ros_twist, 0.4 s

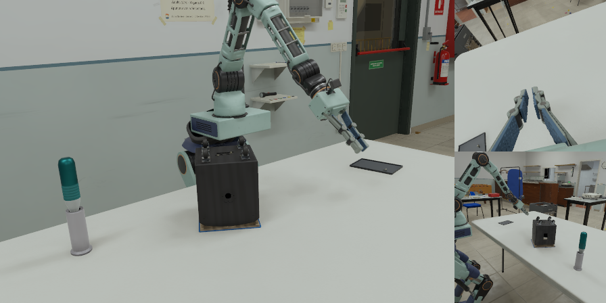R 671 -18 908, 73 0 -69, -4 -100 -4, 12. Base. Camera 1320 -929 1216, -79 55 -28, 59 81 -5

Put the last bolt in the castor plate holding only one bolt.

twist: {linear: {x: 0.001, y: 0.144, z: -0.042}, angular: {x: -0.08, y: 0.39, z: 0.60}}
gripper: {position: 0.012}
cmd_vel: {linear: {x: 0.000, y: 0.000}, angular: {z: 0.000}}
